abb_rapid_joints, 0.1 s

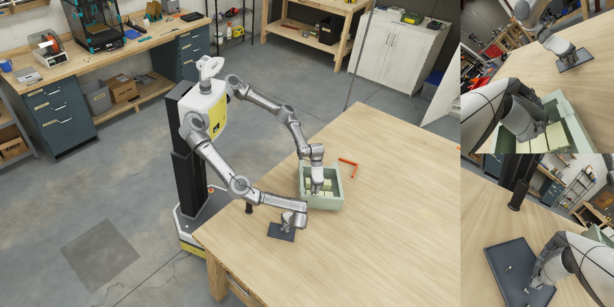R joints 56 32 -56 45 102 -89 -113, 654 -261 12, 0 0 -100, -61 79 0, 0, tips 19 44 122, 20 56 123, 7 48 69, -11 46 61. L joints 62 24 -62 75 65 -55 -4, 731 -15 125, 0 7 -100, -48 87 6, 21, tips 15 -31 133, 27 -68 134, 8 -69 134, -11 -46 60. Torso joints 776. Base. Camera 844 -1337 1554, -32 66 -68, 91 42 -1
T_ROB_R: MoveAbsJ [56.2,32.0,-56.2,45.0,102.2,-88.7,-112.7], vmax, fine, tool0;
T_ROB_R: g_MoveTo 0.0;
T_ROB_R: Set_thumb [18.6,43.7,121.7];
T_ROB_R: Set_index [19.7,55.9,122.5];
T_ROB_R: Set_middle [7.1,48.0,68.9];
T_ROB_R: Set_ring [-11.2,46.0,60.8];
T_ROB_L: MoveAbsJ [61.6,24.0,-61.8,75.0,64.8,-55.1,-4.0], vmax, fine, tool0;
T_ROB_L: g_MoveTo 21.4;
T_ROB_L: Set_thumb [15.5,-31.1,132.9];
T_ROB_L: Set_index [27.0,-68.1,134.3];
T_ROB_L: Set_middle [7.6,-69.3,133.6];
T_ROB_L: Set_ring [-11.3,-46.4,60.5];
Set_torso [776.0];
Set_base [0.0,0.0,0.0];

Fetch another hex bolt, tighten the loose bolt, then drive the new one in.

T_ROB_R: MoveAbsJ [56.3,31.8,-56.2,44.7,102.2,-88.8,-112.8], vmax, fine, tool0;
T_ROB_R: Set_thumb [18.6,47.7,120.4];
T_ROB_R: Set_index [20.7,52.3,121.4];
T_ROB_R: Set_middle [7.1,47.8,68.6];
T_ROB_R: Set_ring [-11.1,45.6,60.9];
T_ROB_L: MoveAbsJ [61.3,23.8,-62.0,74.6,64.6,-54.8,-4.2], vmax, fine, tool0;
T_ROB_L: g_MoveTo 6.4;
T_ROB_L: Set_thumb [10.0,-65.2,118.9];
T_ROB_L: Set_index [23.5,-53.5,129.2];
T_ROB_L: Set_middle [5.9,-53.3,126.6];
T_ROB_L: Set_ring [-10.9,-45.6,60.6];
Set_base [0.1,-0.1,0.0];
